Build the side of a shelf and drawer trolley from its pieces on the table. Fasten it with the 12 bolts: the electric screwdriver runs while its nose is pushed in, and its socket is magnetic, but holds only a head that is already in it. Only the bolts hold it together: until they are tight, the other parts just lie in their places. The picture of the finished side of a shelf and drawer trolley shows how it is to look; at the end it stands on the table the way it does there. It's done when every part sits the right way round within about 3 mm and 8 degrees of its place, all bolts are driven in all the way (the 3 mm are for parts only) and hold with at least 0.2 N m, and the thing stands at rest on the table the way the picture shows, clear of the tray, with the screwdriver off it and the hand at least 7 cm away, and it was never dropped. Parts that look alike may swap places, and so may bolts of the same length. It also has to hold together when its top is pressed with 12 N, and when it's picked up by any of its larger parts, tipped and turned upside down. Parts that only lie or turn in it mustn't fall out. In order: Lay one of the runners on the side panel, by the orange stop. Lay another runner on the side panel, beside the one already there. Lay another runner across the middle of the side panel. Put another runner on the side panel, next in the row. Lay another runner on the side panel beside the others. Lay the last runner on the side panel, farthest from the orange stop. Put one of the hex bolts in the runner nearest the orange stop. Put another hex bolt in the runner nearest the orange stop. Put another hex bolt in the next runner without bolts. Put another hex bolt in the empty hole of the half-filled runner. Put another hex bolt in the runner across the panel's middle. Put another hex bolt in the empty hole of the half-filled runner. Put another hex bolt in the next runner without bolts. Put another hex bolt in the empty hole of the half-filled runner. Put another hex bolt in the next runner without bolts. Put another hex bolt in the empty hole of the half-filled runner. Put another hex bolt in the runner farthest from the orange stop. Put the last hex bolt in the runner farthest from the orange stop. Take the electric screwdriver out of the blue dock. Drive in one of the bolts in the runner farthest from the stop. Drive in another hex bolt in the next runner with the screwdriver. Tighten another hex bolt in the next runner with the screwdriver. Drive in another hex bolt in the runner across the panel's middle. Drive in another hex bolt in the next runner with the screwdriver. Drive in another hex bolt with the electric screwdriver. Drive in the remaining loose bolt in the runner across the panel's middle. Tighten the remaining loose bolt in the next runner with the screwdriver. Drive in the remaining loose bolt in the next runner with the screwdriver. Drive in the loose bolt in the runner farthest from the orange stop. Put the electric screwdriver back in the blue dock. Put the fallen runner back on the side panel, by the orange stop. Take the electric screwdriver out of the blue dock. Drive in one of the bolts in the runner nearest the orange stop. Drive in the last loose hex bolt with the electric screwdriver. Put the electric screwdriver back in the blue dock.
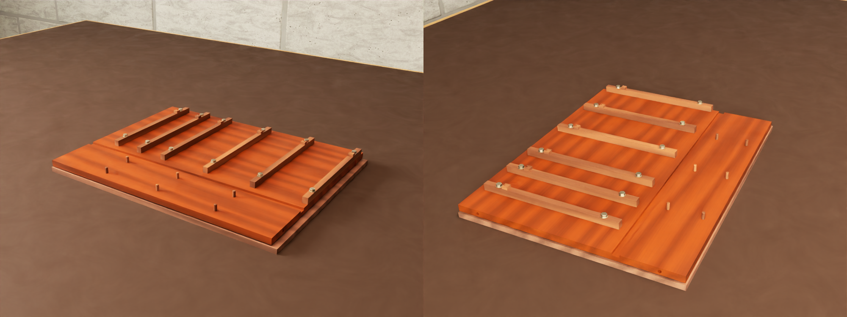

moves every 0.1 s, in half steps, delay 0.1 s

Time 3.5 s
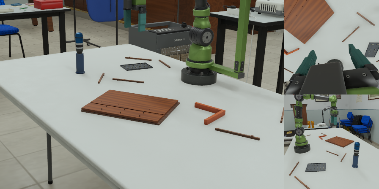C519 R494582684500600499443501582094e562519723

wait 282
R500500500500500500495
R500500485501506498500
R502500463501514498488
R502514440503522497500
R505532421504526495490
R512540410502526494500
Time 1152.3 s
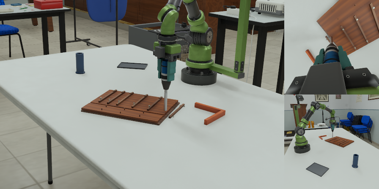C519 R524614614500600499435501576037e544536686

hold
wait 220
R500496500
R500490500
R500484500
R500480500
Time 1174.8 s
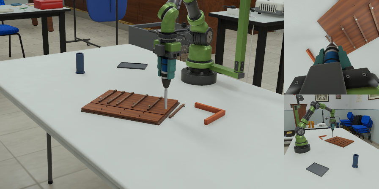C519 R524611614500600499435501576037e545535687

R498480499500502500500
R487484503500514500500
R477488508500526500500
R472492511500532500500
R472496511500534500500
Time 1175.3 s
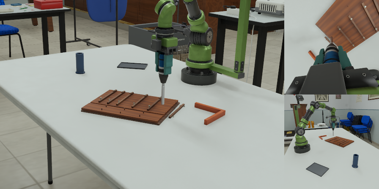C519 R520608615500600499448501586037e545535688

R470498512500534500500
R470498510500534500500
R470498510500534500500
R472498513500534500500
R471498515500534500500
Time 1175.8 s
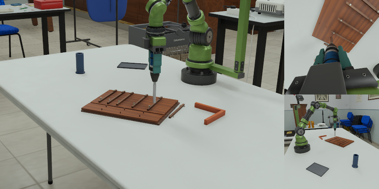C519 R512608618500600499476501597037e544535688

R474498512500530500500
R479500509500524500500
R484500506500518500500
hold
hold
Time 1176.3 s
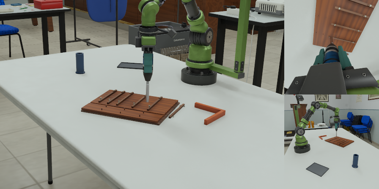C519 R506608621500600499499501600037e542535688

R500498500500500500500
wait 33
R504500499
R509504498
R511506499
R510508501
R508506500
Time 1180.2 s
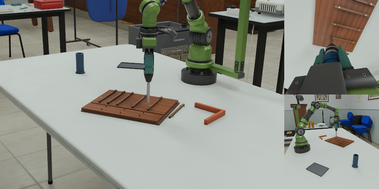C519 R508610620500600499499501600037e543535689

R504504499
R501504498
hold
R500502500
R502502501
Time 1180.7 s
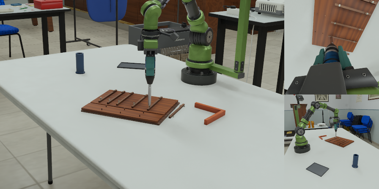C519 R509611620500600499499501600037e543535688

R502502501
hold
R500500500
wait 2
R500500500500502500500
R500500500500532500500
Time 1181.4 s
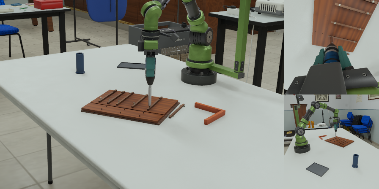C519 R509612620500600499499501600037e543535688

R501500502500576500500
R501500502500602500500e509498496
R501500502500606500500
R499502502500576500500
R500502500500532500500
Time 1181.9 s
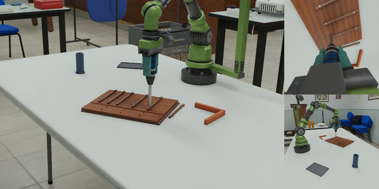C519 R509612621500600500567500574037e546535687

hold
R500502500500500500500
hold
hold
hold
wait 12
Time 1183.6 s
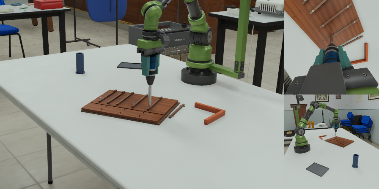C519 R509612621500600500572500569037e546535687

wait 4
R500498500
R500492500
R499486502
R500480500
R497482503
R489486509
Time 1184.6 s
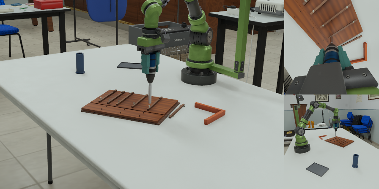C519 R509609621500600500572500569037e546534688

R486492513
hold
hold
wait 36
R501500498
R504504493
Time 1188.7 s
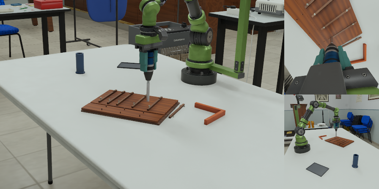C519 R507608623500600500572500569037e546534689

R507508489
R507508491
R504506495
R503506497
hold
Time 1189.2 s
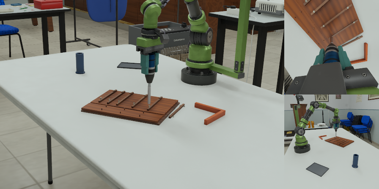C519 R509611621500600500572500569037e546535687

R502502501
hold
R500500500
R500500500
R500502500
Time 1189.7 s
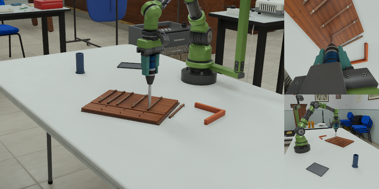C519 R509612621500600500572500569037e546535687

hold
hold
hold
R500502500
R501502498500480500500
R501502498500436500500
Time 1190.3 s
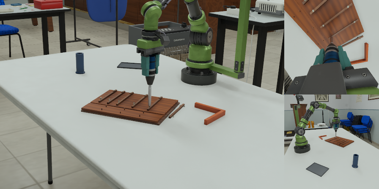C519 R509612621500600500571500570037e546535687

R501502498500404500500
R501502498500394500500
R502500501500412500500
R500498500500454500500
R500498500501488498500
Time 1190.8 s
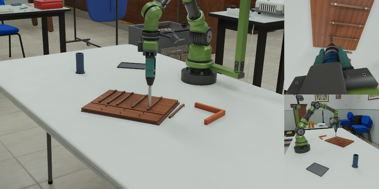C519 R509612620500600499500501600037e543535688

hold
hold
hold
hold
hold
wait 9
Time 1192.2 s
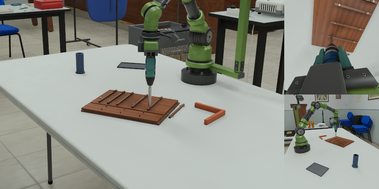C519 R509612620500600500499500600037e543535688

hold
hold
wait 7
R500500500
R500502500
R500506500
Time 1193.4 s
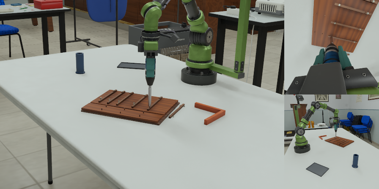C519 R509612620500600500499500600037e543535688

R502510501
R502510501
hold
hold
R500508500
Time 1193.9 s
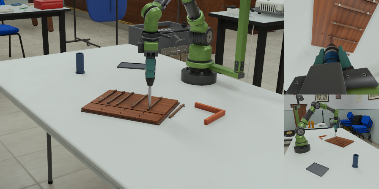C519 R509613620500600500499500600037e542536688

hold
hold
hold
hold
hold
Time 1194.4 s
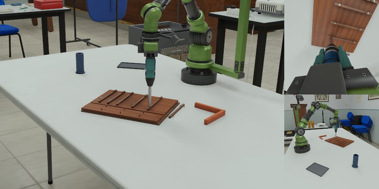C519 R509613620500600500499500600037e542536688

hold
hold
hold
hold
hold
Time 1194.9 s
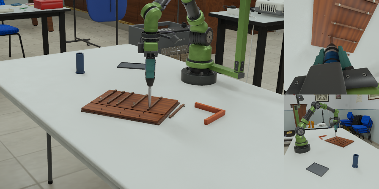C519 R509613620500600500499500600037e542536688

R500502500
R500498500
R500498500
R500498500
hold
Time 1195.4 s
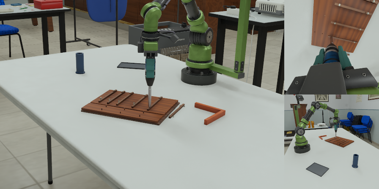C519 R509613620500600500499500600037e542536688

hold
hold
hold
hold
hold
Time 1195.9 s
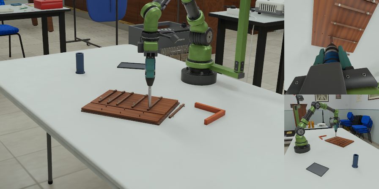C519 R509613620500600500499500600037e542536688

hold
hold
hold
hold
hold
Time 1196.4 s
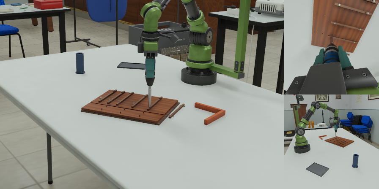C519 R509613620500600500499500600037e542536688

hold
hold
hold
hold
hold
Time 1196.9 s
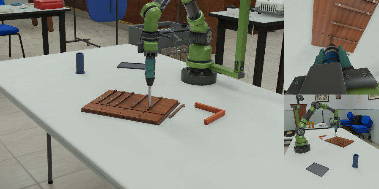C519 R509613620500600500499500600037e542536688

R500502500
R500508500
R500512500
hold
R500508500
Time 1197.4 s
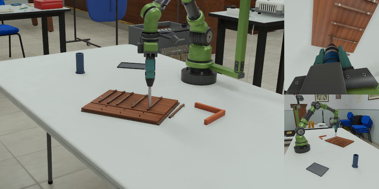C519 R509614620500600500499500600037e542536688

hold
hold
hold
R500508500
hold
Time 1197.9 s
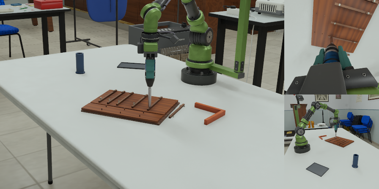C519 R509614620500600500499500600037e542536688

hold
hold
R500508500
hold
hold
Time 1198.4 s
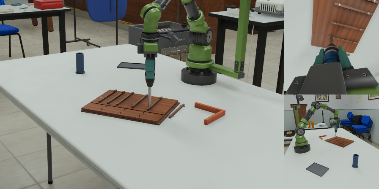C519 R509614620500600500499500600037e542536688

R499508502
hold
R500508500
hold
R499508502
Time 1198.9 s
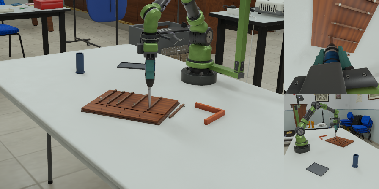C519 R509614620500600500499500600037e542536688

hold
hold
hold
R500508500
hold
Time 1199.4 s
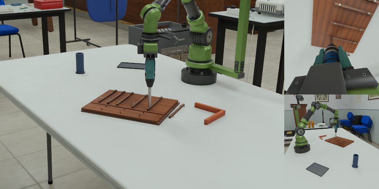C519 R509614620501600499499501600037e542536688

hold
hold
R499508502
hold
hold
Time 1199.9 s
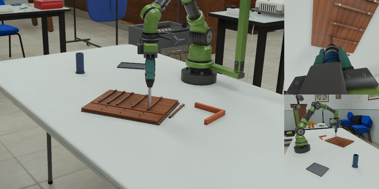C519 R509614620501600499499501600037e542536688

R501508502
hold
R501508502500500500500
hold
R499508502
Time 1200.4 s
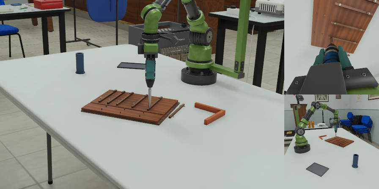C519 R509615620500600499498501600037e542536688

hold
hold
hold
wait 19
R500506500500494500500
R500504500500490500500
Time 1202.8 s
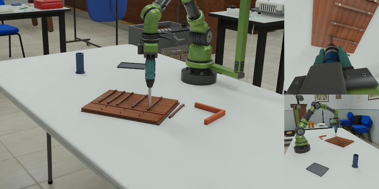C519 R509615620500600499498501600037e542536688

R500502500500492500500
R500500500
R500498500
R500498500
R500496500
R500494500
R498492499
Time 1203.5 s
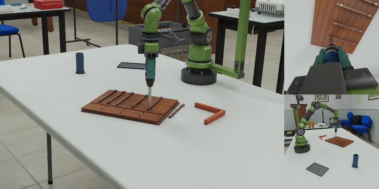C519 R509614620500600499494501600037e542536688

hold
hold
R500496500
hold
hold
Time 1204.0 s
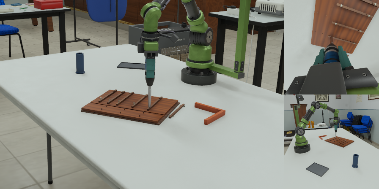C519 R509613620500600499494501600037e542535688

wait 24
R500492500500502500500
R502484501500508500500
R488478505500508500500
R463482513500502500500
R445488518500498500500
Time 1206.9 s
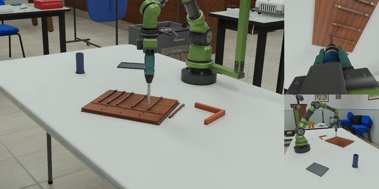C519 R507610621500600499498501600037e543535689

R438492520502496501500
R443494520502494501500
R455498519
R472498513499498502500
R488498507
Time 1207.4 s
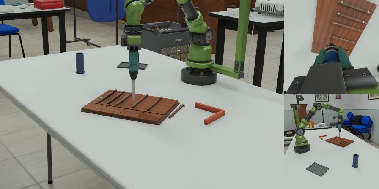C519 R492609626500600500494500600037e536538690

hold
hold
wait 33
R502500499
R509504498
R513506499
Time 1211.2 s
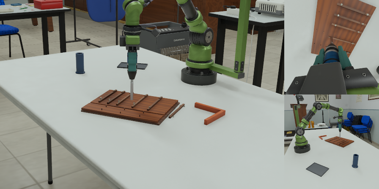C519 R492609626500600500494500600037e536538690

R513506499
R508506500
R502504501
R499502502
R499502502
